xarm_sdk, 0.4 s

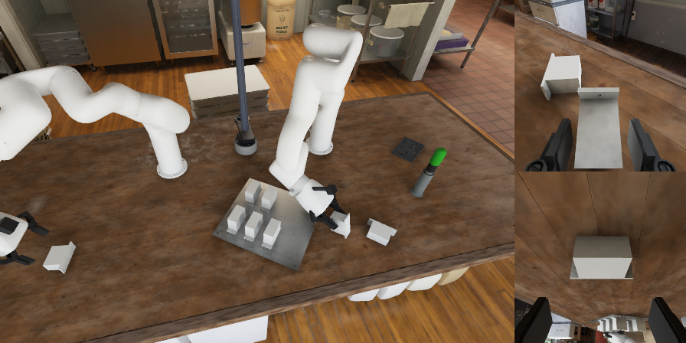R 410 -716 856, 8 54 -84, -99 15 0, 89. L 485 215 816, 70 59 -40, 64 -77 0, 55. Camera 989 -172 1624, -68 16 -71, 22 98 0
right.set_servo_cartesian([409.7, -716.2, 856.0, 179.9, 32.9, -98.6])
right.set_gripper_position(848)
left.set_servo_cartesian([484.9, 214.8, 816.5, -179.6, -66.5, 39.6])
left.set_gripper_position(521)

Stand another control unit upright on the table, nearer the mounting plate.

right.set_servo_cartesian([409.7, -716.3, 856.1, 179.9, 32.9, -98.6])
left.set_servo_cartesian([487.7, 216.6, 811.9, -179.9, -66.4, 39.8])
left.set_gripper_position(139)
